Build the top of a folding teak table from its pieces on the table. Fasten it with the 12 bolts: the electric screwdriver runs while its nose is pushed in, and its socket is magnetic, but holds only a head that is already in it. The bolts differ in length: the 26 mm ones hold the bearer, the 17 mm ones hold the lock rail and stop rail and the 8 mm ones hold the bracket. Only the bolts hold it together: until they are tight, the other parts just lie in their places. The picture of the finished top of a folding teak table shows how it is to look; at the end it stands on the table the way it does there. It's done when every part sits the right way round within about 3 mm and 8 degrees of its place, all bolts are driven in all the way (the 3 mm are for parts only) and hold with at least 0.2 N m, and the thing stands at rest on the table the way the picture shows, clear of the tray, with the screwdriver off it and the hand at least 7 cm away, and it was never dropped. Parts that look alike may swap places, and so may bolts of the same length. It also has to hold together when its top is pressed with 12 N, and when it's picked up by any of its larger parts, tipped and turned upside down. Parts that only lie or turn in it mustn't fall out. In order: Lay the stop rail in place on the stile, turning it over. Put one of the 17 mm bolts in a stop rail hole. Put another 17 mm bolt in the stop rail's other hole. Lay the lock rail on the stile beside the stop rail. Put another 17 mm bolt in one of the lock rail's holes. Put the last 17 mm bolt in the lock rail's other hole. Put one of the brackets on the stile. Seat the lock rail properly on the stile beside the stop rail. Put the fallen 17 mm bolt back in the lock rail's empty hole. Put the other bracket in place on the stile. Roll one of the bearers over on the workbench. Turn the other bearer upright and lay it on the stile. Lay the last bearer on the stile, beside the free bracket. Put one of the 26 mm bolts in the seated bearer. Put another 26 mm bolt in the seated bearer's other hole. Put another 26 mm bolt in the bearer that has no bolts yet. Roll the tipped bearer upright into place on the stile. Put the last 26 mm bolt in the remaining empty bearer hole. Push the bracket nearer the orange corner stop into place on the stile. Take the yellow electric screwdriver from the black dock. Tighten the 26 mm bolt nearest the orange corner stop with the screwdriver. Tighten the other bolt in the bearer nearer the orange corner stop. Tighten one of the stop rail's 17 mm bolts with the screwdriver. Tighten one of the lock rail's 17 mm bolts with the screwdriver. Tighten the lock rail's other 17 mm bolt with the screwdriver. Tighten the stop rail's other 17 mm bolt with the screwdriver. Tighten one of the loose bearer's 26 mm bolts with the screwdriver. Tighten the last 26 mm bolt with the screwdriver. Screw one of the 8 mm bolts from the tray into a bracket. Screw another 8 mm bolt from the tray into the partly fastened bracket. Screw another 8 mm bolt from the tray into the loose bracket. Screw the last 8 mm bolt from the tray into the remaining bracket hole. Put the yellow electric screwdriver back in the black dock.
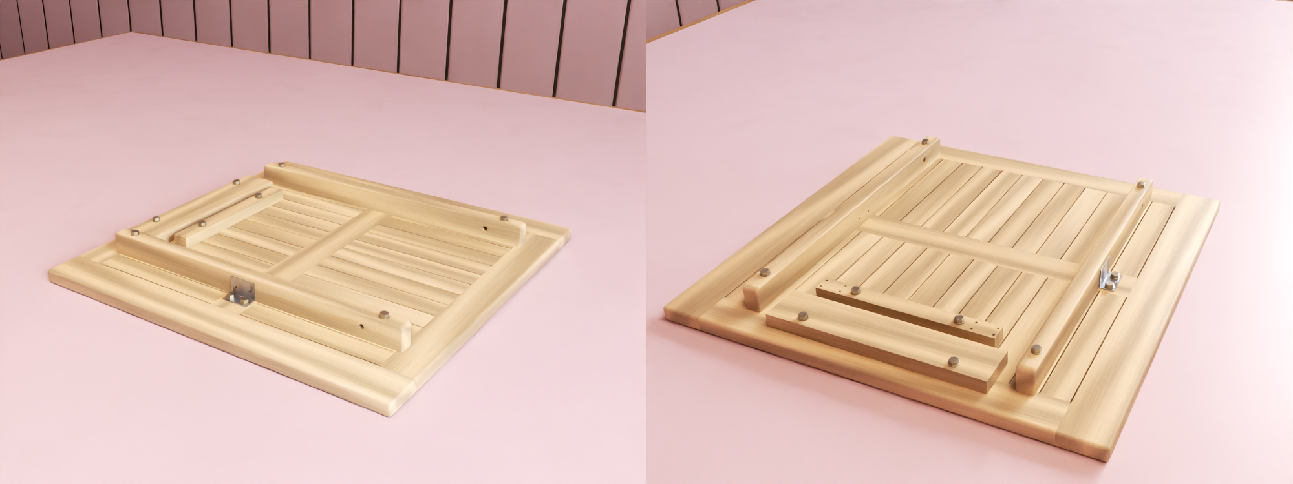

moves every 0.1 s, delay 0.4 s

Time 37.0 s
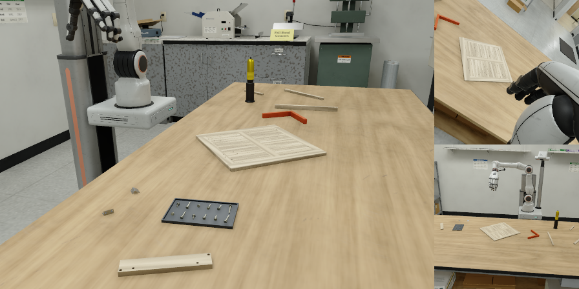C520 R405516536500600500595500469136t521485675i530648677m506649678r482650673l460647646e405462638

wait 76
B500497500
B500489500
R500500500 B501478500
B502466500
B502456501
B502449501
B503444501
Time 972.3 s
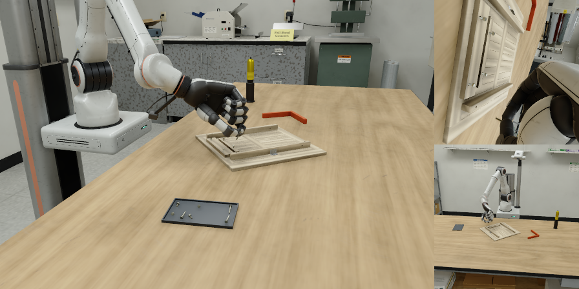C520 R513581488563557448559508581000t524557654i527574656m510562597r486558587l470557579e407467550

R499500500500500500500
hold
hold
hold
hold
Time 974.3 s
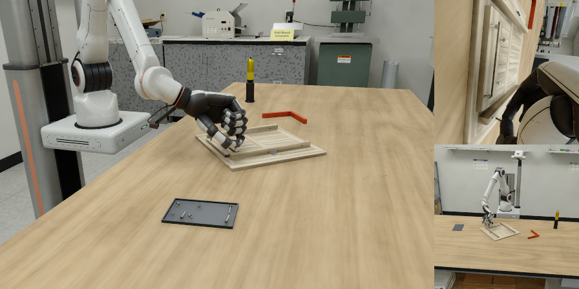C520 R512590489562560450561504579000t524557654i527574656m509562598r486558588l470557580e410469546

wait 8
R499501500
R499503500
R500503500
hold
R501500500
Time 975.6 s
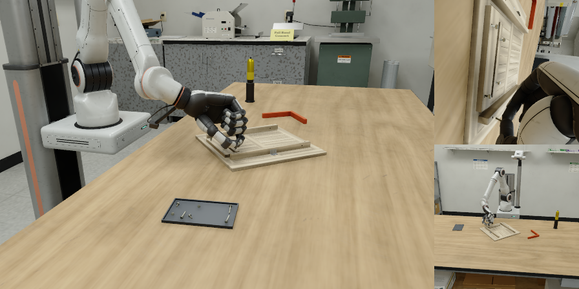C520 R512590489562560449561504579000t524557654i527574656m509561598r486558588l470557580e410469546

R501500500
hold
R501500501
hold
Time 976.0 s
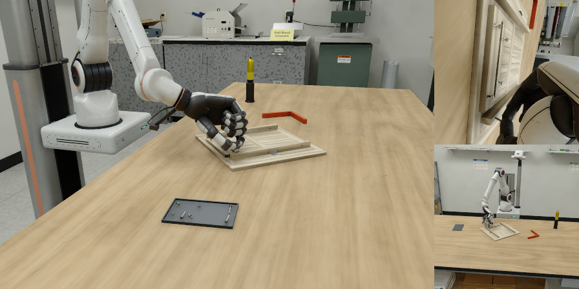C520 R512591489562560450561504579000t524557654i527574656m509561598r486558588l470557580e411469546

R500500500
R499500500
R499501500
R498501501499500498500
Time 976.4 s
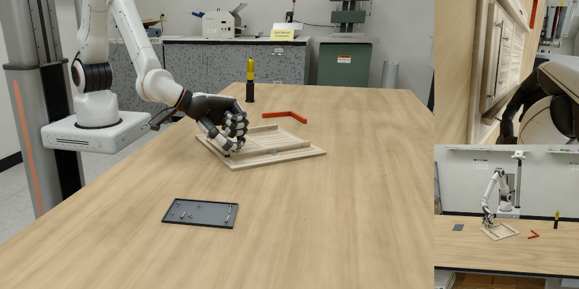C520 R513591489562560450561504579000t524557654i527574656m509561598r486558588l470557580e411470545

R498501501498500496500
R497501502497500494500
R497500502496500492500m500500501
R496500502495500491500
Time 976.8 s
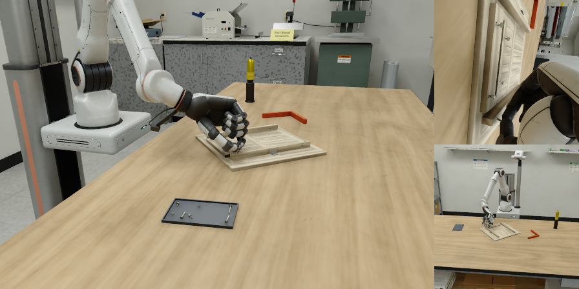C520 R513592489562560449561504579000t524557654i527574656m509561598r486558588l470557580e411470545

R497501501495500491500
R497502501
R499501500499500498500
hold
